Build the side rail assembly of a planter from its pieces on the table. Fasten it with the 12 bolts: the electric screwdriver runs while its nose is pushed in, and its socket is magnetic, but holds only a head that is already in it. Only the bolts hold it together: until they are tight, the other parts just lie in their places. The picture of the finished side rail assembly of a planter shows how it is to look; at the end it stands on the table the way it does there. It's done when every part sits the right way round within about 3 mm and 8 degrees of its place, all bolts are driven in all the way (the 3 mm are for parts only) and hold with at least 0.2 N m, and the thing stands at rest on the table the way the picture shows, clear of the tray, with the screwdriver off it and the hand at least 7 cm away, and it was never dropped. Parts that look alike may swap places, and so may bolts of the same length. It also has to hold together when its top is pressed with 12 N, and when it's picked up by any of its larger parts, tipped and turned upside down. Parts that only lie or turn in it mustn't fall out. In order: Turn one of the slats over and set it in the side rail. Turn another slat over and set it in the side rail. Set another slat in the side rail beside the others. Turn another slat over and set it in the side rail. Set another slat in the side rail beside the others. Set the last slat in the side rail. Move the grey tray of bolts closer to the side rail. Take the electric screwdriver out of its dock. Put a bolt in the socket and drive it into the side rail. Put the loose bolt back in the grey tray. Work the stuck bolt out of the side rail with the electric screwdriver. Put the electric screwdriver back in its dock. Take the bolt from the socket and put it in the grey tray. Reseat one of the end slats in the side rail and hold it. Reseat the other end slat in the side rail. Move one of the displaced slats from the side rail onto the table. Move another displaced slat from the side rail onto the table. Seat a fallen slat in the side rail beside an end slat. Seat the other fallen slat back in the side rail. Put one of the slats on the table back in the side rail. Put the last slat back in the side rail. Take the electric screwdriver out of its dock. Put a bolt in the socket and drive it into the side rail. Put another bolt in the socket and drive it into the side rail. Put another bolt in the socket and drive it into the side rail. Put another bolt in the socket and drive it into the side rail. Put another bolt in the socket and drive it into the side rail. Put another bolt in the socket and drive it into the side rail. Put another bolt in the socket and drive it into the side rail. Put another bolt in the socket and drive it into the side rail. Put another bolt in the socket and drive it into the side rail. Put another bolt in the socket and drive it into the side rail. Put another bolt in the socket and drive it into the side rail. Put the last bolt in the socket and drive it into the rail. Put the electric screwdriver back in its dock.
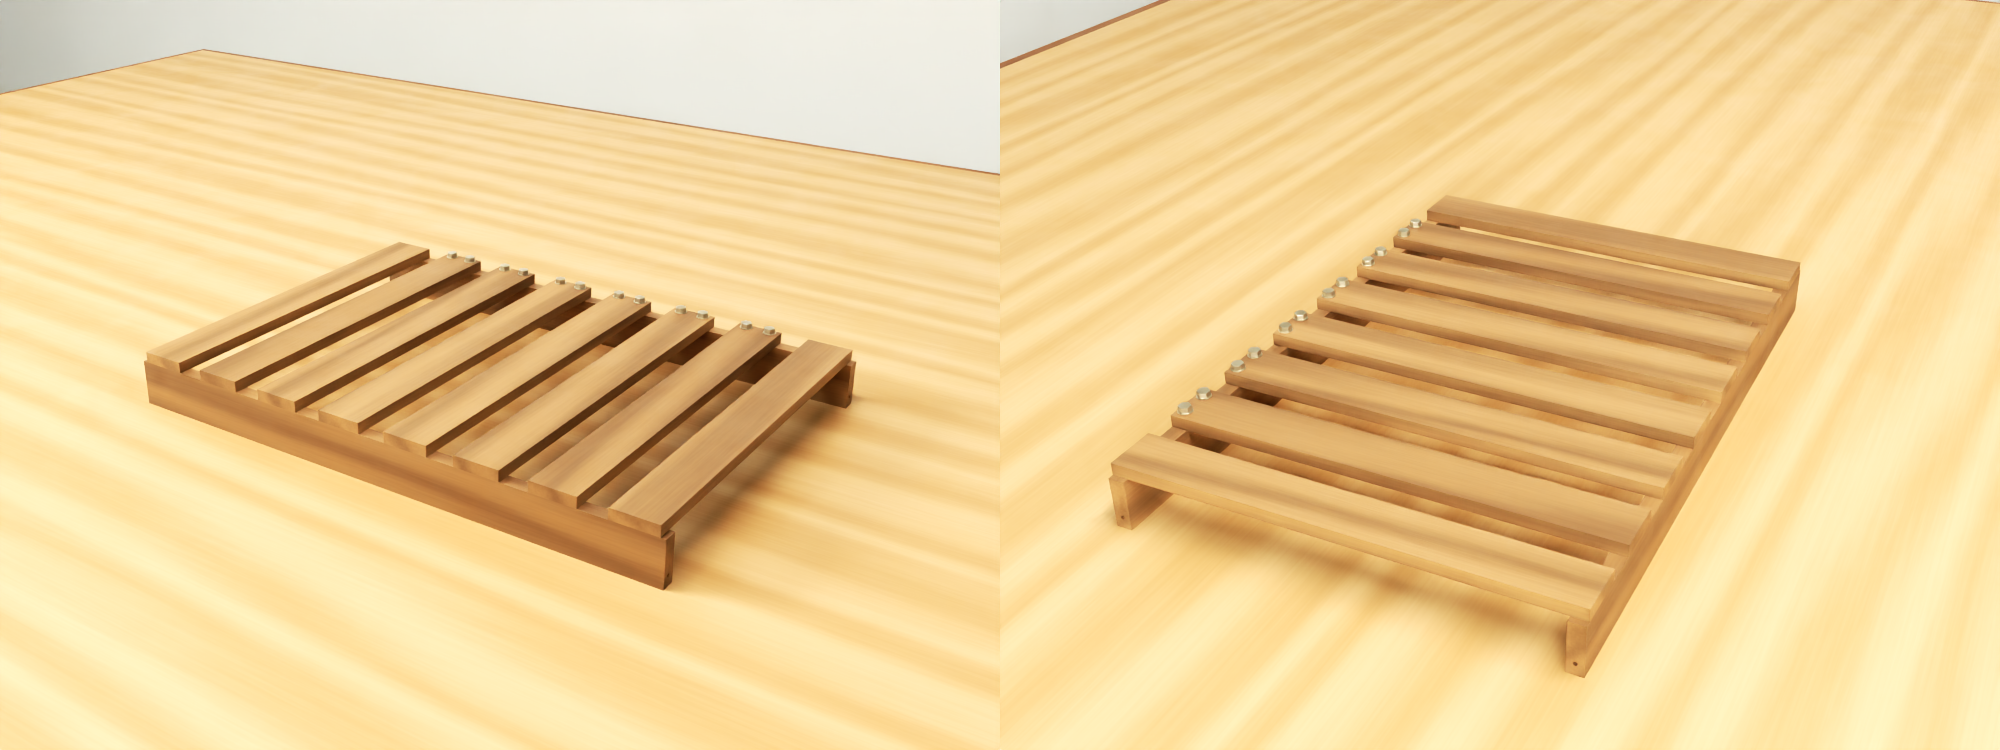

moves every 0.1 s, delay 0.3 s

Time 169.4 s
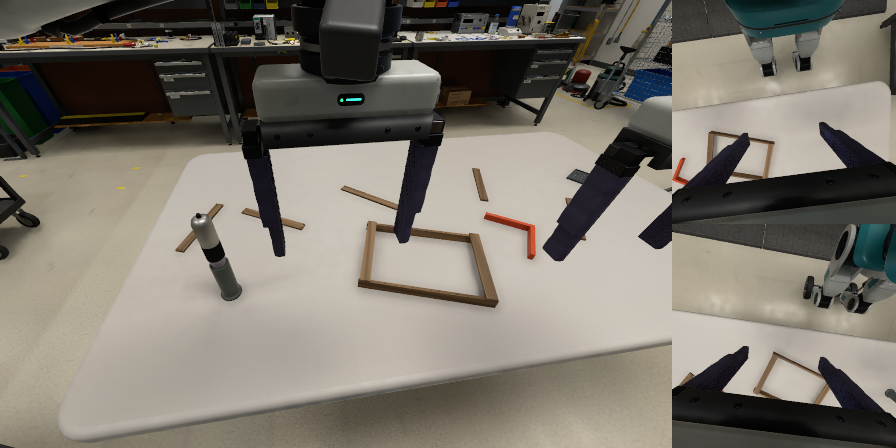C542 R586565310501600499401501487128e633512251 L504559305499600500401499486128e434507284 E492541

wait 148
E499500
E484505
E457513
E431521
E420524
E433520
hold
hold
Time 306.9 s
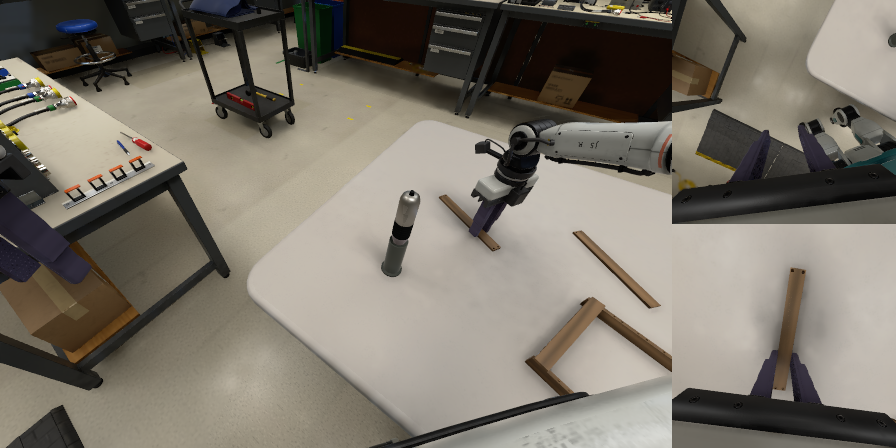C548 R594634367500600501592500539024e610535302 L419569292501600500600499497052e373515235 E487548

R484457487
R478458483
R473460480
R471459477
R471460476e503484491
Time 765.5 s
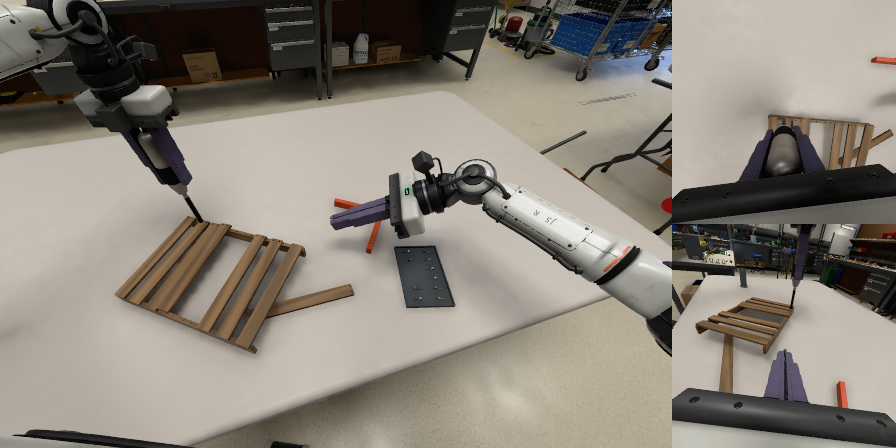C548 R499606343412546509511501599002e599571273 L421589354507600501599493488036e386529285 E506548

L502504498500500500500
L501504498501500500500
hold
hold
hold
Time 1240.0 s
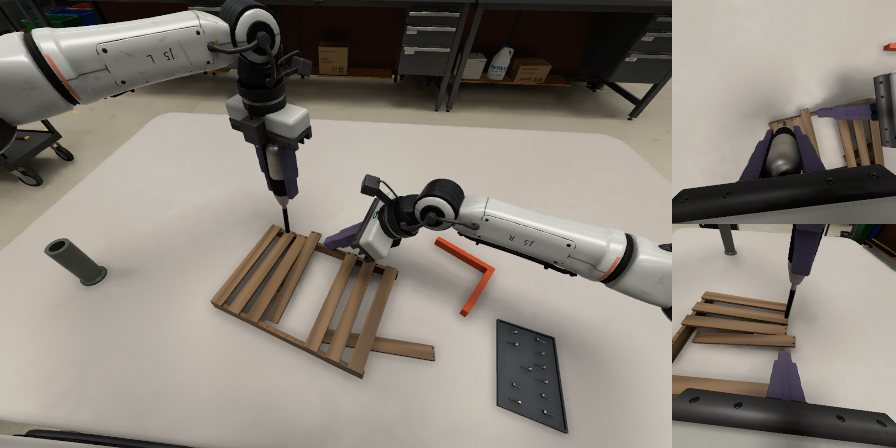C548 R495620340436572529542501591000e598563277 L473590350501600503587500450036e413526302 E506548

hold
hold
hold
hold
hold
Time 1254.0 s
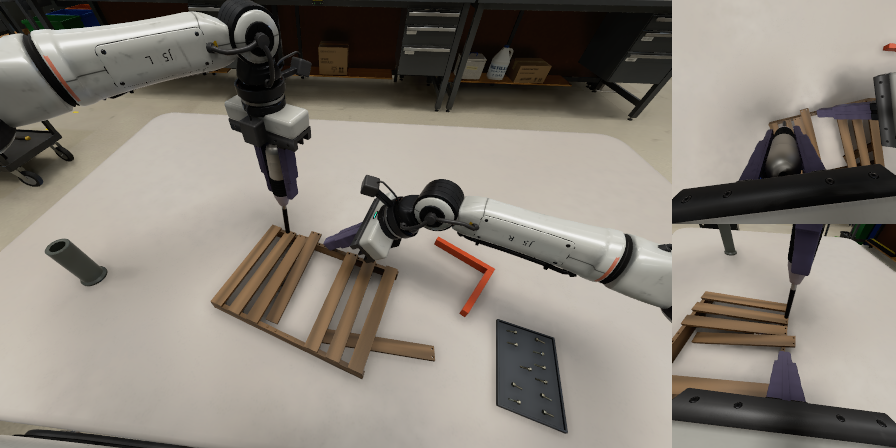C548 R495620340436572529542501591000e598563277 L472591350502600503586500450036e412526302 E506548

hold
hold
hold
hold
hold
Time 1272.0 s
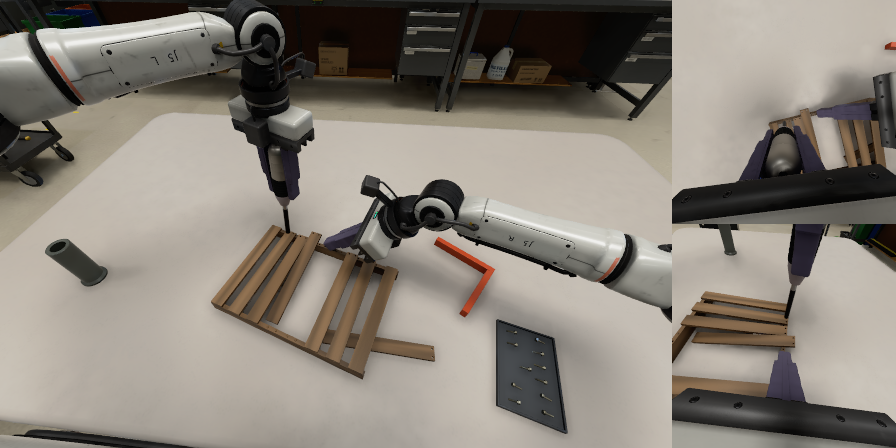C548 R495620340436572529542501591000e598563277 L473591350500600504586502450036e414526303 E506548

hold
L501496500500500499500
hold
hold
hold
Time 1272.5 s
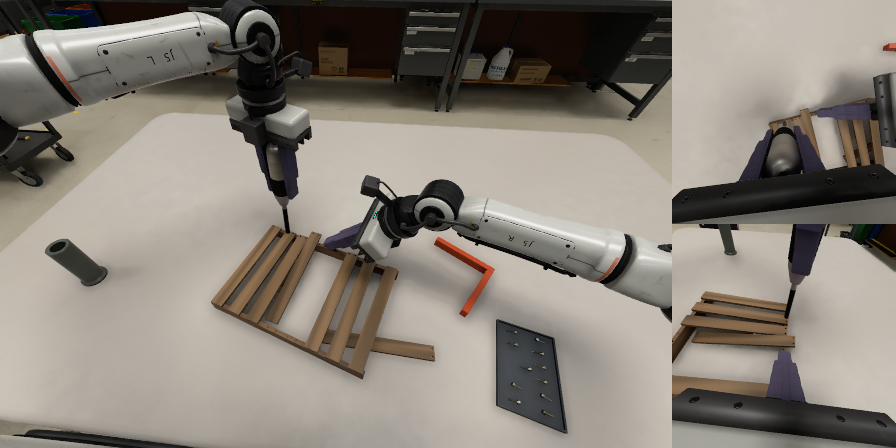C548 R495620340436572529542501591000e598563277 L473591350502600503586500450036e413526303 E506548

hold
hold
hold
hold
hold
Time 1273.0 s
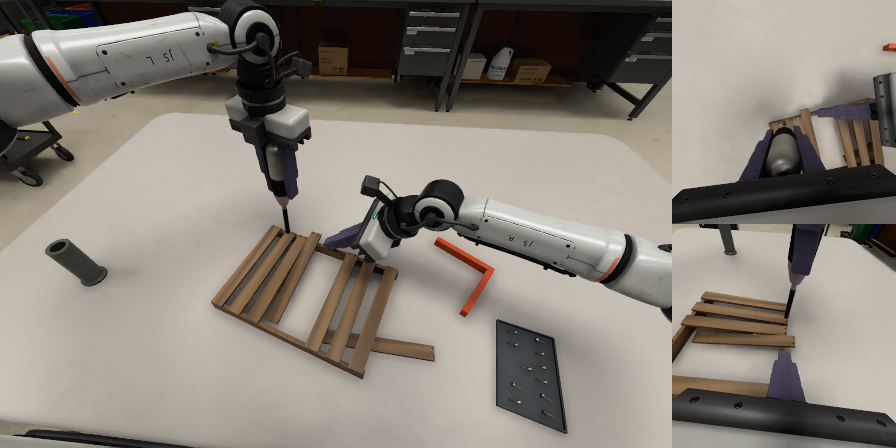C548 R495620340436572529542501591000e598563277 L473591350502600503586500450036e413526302 E506548

hold
hold
hold
hold
hold
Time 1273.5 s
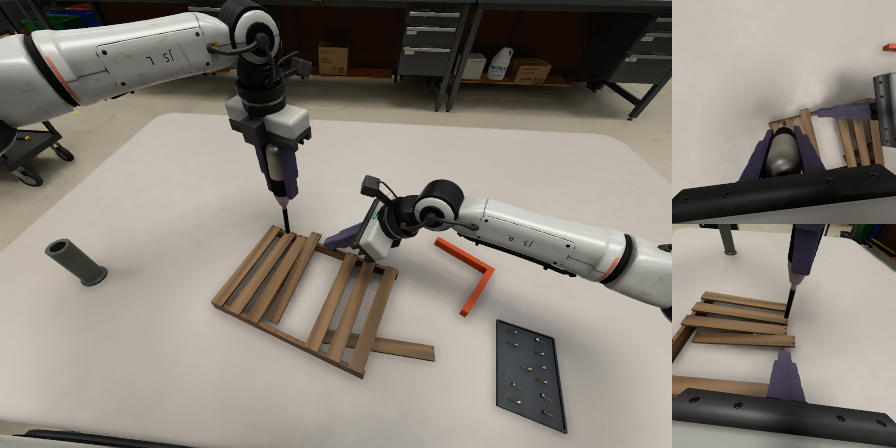C548 R495620340436572529542501591000e598563277 L473591350502600503586500450036e413526302 E506548

hold
hold
hold
hold
hold
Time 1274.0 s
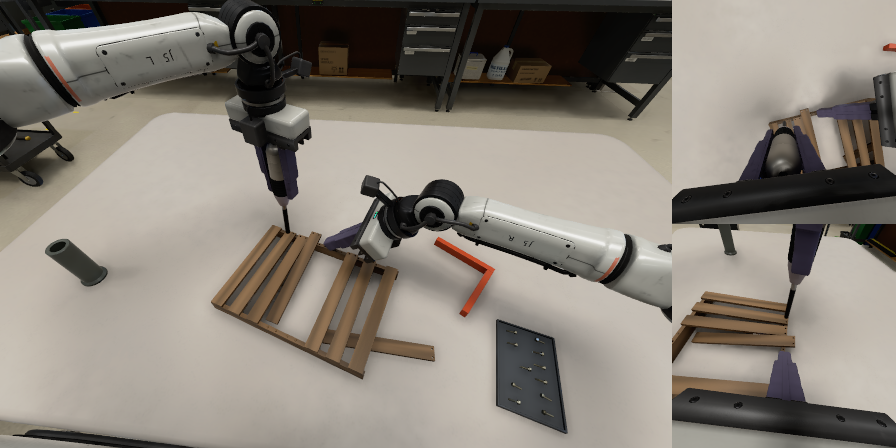C548 R495620340436572529542501591000e598563277 L473591350502600503586500450036e413526302 E506548

hold
hold
hold
hold
hold
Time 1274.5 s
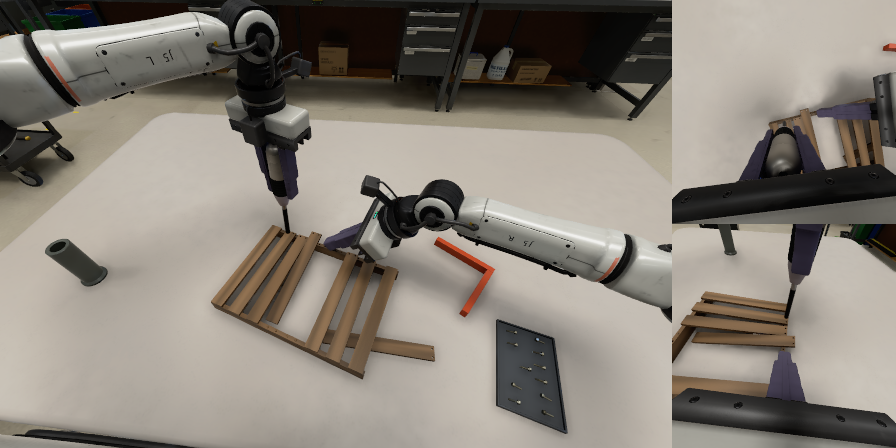C548 R495620340436572529542501591000e598563277 L473591350502600503586500450036e413526302 E506548

hold
hold
hold
hold
hold
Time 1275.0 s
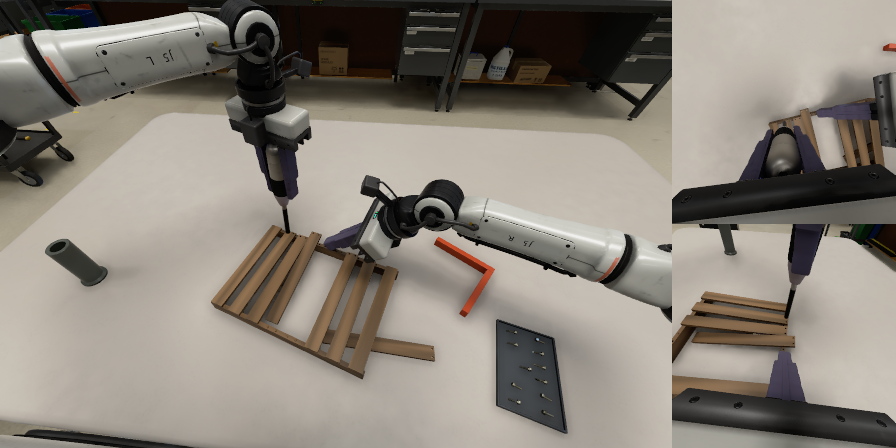C548 R495620340436572529542500591000e598563277 L473591350502600503586500450036e413526302 E506548

hold
hold
hold
hold
hold
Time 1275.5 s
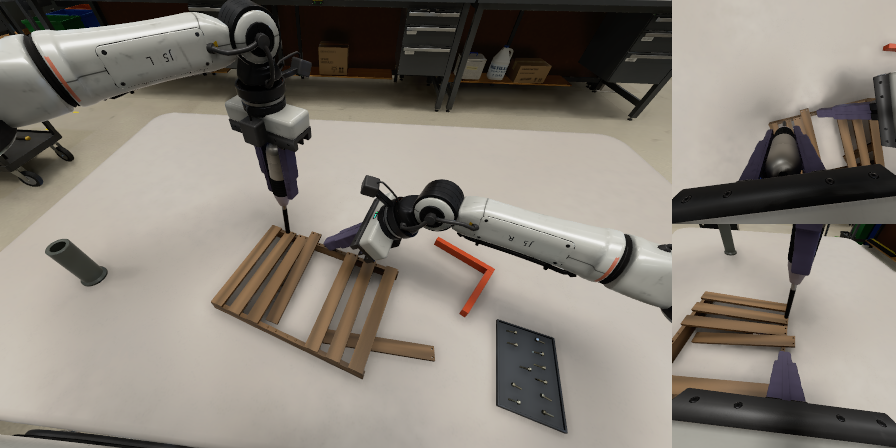C548 R495620340436572529542500591000e598563277 L473591350502600503586500450036e413526302 E506548

hold
hold
hold
hold
hold
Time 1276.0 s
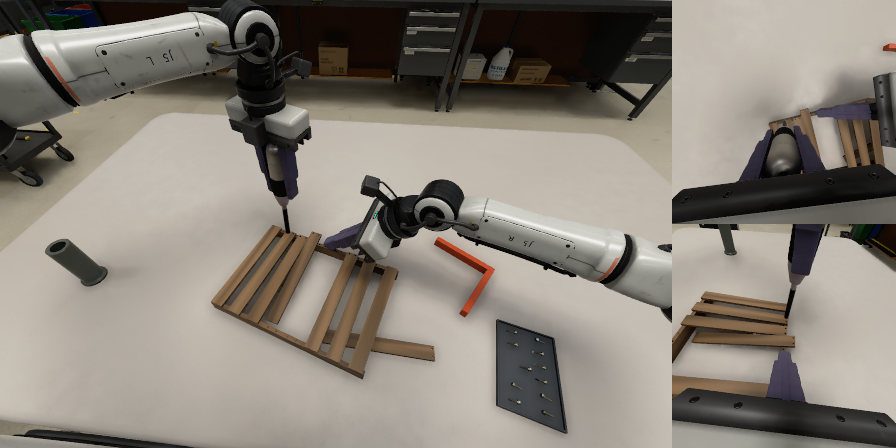C548 R495620340436572529542500591000e598563277 L473591350502600503586500450036e413526302 E506548

hold
hold
hold
hold
hold
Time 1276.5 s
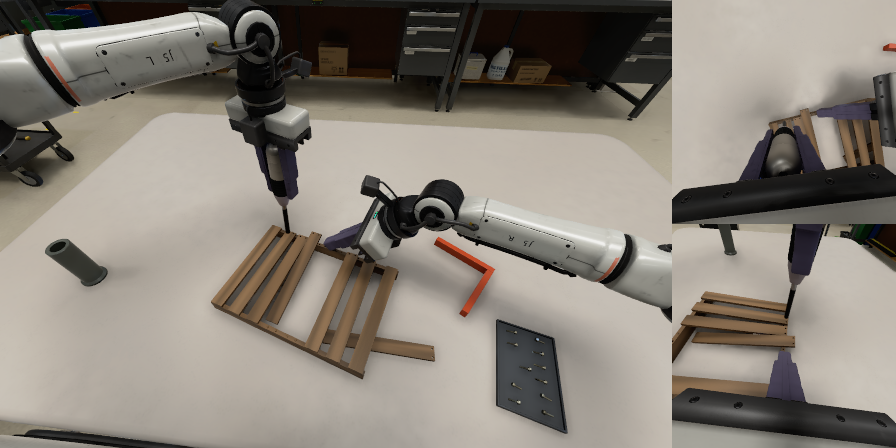C548 R495620340436572529542500591000e598563277 L473591350502600503586500450036e413526302 E506548

hold
hold
hold
hold
hold
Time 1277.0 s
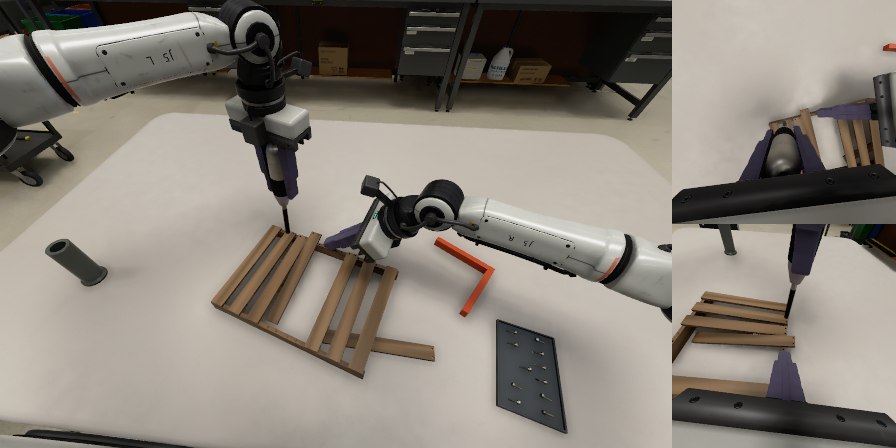C548 R495620340436572529542501591000e598563277 L473591350502600503586500450036e413526302 E506548

hold
hold
hold
hold
hold
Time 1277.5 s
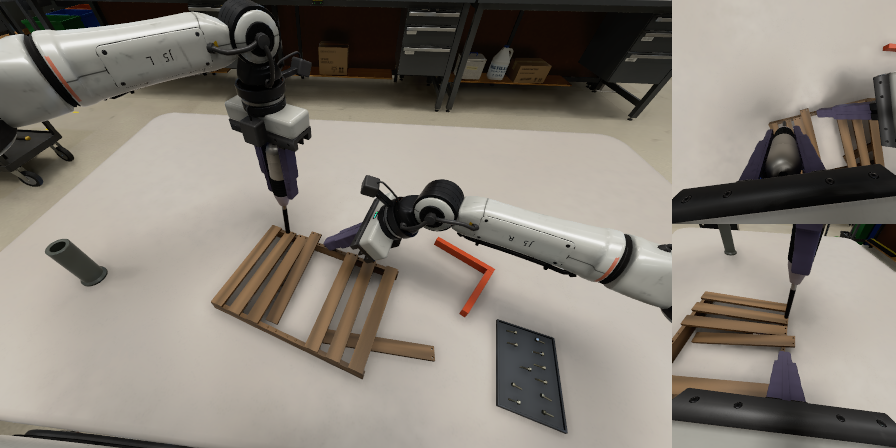C548 R495620340436572529542501591000e598563277 L473591350502600503586500450036e413526302 E506548

hold
hold
hold
hold
hold
